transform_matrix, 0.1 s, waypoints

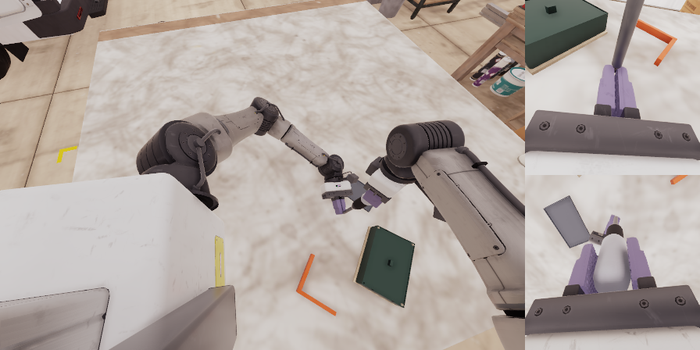R 467 163 1048, 10 -19 -98, -87 -49 1, 34. L 465 174 833, -3 -99 -14, -100 3 0, 2. Base. Camera 167 60 1460, 5 42 -91, 99 -12 0
right matrix: 0.479 -0.872 0.098 0.467 -0.851 -0.489 -0.192 0.163 0.216 0.009 -0.976 1.048; gripper: 0.034
left matrix: 0.001 -1.000 -0.027 0.465 -0.144 0.027 -0.989 0.174 0.990 0.005 -0.144 0.833; gripper: 0.002
base: 0.000 0.000 0.000

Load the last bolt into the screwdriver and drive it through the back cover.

right matrix: 0.646 -0.751 0.136 0.467 -0.733 -0.660 -0.168 0.162 0.216 0.009 -0.976 1.048; gripper: 0.013
left matrix: 0.003 -1.000 -0.018 0.466 -0.141 0.017 -0.990 0.174 0.990 0.006 -0.141 0.834; gripper: 0.003
base: 0.000 0.000 0.001
